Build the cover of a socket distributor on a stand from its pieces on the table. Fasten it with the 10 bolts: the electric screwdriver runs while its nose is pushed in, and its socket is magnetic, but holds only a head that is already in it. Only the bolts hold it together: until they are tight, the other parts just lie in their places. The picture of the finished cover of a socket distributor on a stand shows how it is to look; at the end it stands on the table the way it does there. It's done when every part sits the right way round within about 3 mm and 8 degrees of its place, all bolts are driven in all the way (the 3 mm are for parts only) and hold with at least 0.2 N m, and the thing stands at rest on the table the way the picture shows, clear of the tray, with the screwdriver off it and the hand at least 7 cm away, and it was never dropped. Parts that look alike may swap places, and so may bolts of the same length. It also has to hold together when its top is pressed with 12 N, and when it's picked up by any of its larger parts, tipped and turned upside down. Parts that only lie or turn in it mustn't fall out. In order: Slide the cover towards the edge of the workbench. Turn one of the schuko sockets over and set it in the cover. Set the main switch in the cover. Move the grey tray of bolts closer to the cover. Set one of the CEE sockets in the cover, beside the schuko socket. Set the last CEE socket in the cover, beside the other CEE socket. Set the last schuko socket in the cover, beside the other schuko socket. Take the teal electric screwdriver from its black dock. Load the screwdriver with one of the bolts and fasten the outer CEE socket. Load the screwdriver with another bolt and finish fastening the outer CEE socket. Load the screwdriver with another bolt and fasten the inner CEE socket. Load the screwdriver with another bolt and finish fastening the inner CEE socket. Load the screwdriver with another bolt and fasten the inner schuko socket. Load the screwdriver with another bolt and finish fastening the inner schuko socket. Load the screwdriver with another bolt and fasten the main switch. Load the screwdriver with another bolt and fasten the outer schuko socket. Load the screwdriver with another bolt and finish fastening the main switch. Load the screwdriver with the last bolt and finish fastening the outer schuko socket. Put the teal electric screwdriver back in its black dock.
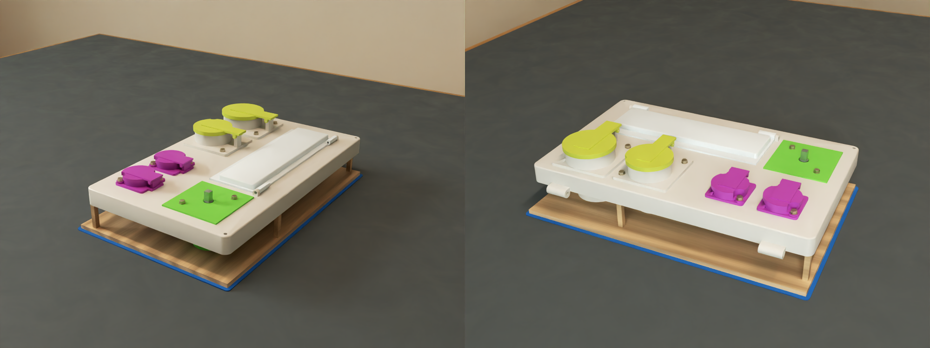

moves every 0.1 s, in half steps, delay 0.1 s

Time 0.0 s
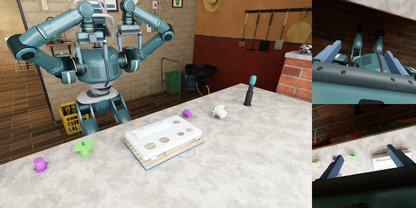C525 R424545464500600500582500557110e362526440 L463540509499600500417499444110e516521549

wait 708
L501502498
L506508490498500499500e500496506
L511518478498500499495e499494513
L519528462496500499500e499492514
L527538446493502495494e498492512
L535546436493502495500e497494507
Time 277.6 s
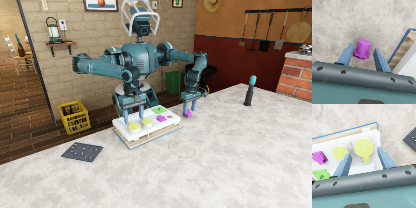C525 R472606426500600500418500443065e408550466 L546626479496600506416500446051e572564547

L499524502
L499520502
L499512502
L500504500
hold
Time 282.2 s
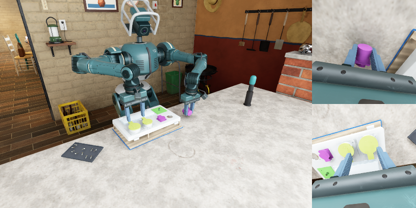C525 R476602431508600502416508447062e405549467 L546624479496600505416499446032e572562548

R549452562507516471495 L466430493507464526500
R553448568506518468500 L456432487509454533500e495484496
R552446570507518466495 L454438486510450536500
R552444570509518467500 L454442486510448536500
R553446568509518467500 L456444487511448539500
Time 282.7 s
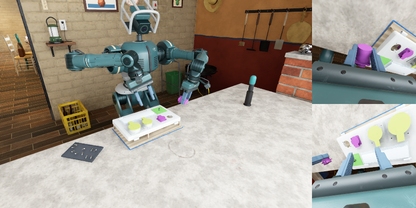C525 R490588449538593504415536462054e398547470 L536606477467594505445485418032e572559547

R553444568507516466500 L456438487509448538500
R549444568507516466500 L456438487510448536500
R545448560507516471500 L460444487510452534500
R540456552508514475503 L467452485508458529500
R531468542506510479500 L475464486506468524500
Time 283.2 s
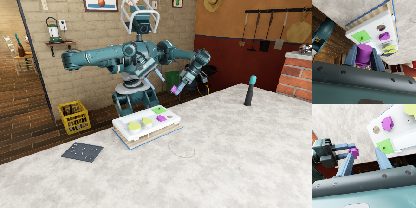C525 R503573467564577501425562478054e395546471 L524590474438578490495484401032e576560551

R521476529504506484496 L482474491504478517500
R511486517501504492500 L491484496503488510500e507494509
hold
R502500501
hold
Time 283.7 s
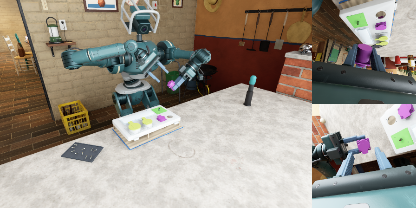C525 R507569473571570499430570483053e395545471 L521585473432571483511487401032e577559553

hold
hold
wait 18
R504504501
R511512500
R521522502503500499500
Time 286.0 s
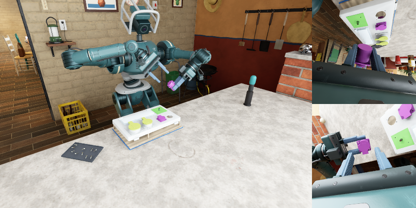C525 R508570473571571499430570482053e396545471 L521585473432571483511487401032e577559552

R528526500
R528528500
R523522501
R518518498
R514514497
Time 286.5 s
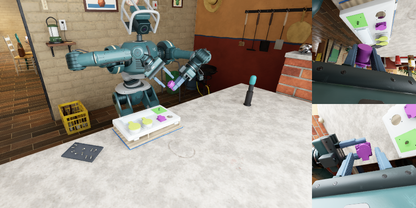C525 R515577473571570500431570483053e402547468 L521585473432571483511487401032e577559552

R509510499
hold
hold
R500500500500500500460
R500500500500500500460
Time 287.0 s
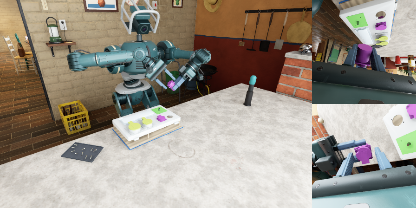C525 R516578473571570500431570483049e403547468 L521585473432571483511487401032e577559552

R500500500500500500460
R500500500500500500460
L500500500
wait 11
L500500500500500500515
hold
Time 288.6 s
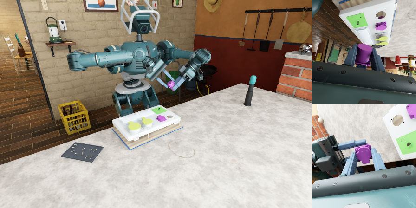C525 R516578473571570500431570483037e403547468 L521586473432571483511487401032e577559552

hold
hold
hold
L506494502
L516484504
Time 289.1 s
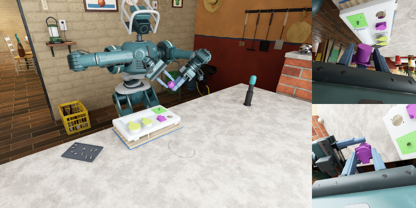C525 R516578472571570500431570483037e403547468 L521585473432571483511487401047e577559553

L528470506
L539460511
L551456518
L560460528
R500508496498498506500 L562474535
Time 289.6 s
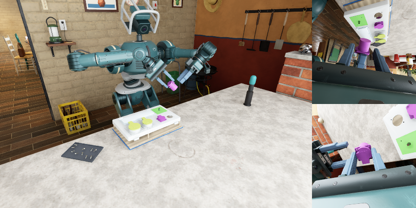C525 R516578472571570500431570483037e403547468 L533575477432571483511487401047e581555557

R499522491494494515500 L558488538
R502540484489486528500 L546498531500500500500
R501556477483480538500 L531500520
R500570468479476548500 L517500511
R496578460477474553500e586484493
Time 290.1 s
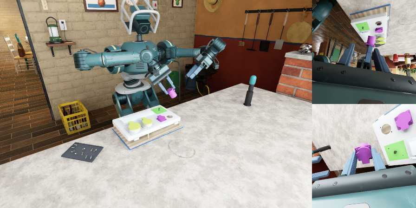C525 R516590467547588499417544465037e416545465 L544573484432571483512487402047e586555565

R496574462478474551500
R496564466479476548500
R496548473484482537500
R499530480489488524500
R498516489495492513500
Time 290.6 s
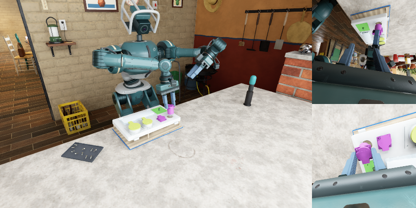C525 R516606459511599490417503444037e435544465 L544573484432571483511487401047e586555565

R499506497498498506500
hold
hold
hold
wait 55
R498504499
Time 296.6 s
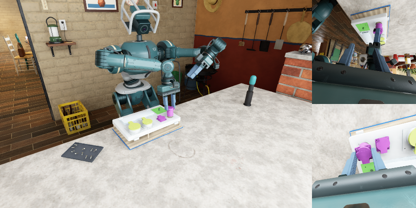C525 R516607458508599489418501443037e437544465 L544573484432571483511487401047e586555565

R496506499503498499500
R498508499
R498510499
R497508503
R496506505
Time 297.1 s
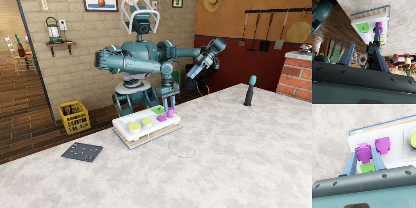C525 R515609458509599490418502442037e436545465 L544573484432571483511487401047e586555565

R499506502501502503500
R500506500507500505500
R501506498510500506500
R501508496512500509500
R501508496512500509500
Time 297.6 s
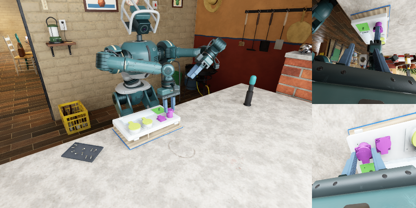C525 R515611458505600497418502443037e438547465 L544573484432571483511487401047e586555565

R501506496510500508500
R501508496
R501510498
R499512497
R499512497
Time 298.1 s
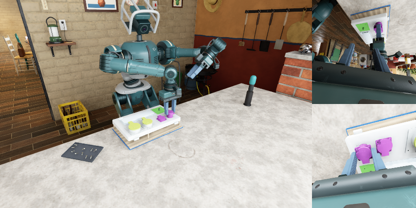C525 R516613458501600501418502443037e441549465 L544573484432571483511487401047e586555565

R498510499
R498510499
R498512499
R498512499
R498512499
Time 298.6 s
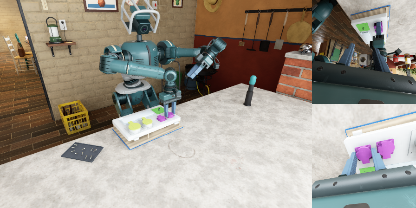C525 R516616457502600501418502443037e441550465 L544573484432571483511487401047e586555565

R498508499
hold
hold
hold
hold
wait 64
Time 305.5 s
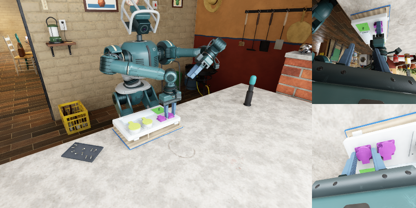C525 R516617457501600501418502443037e441550465 L544573485432571483511487401047e586555565

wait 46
R497504501500500500514
R497504501500500500510
hold
hold
R501496498 L504500501499500497500
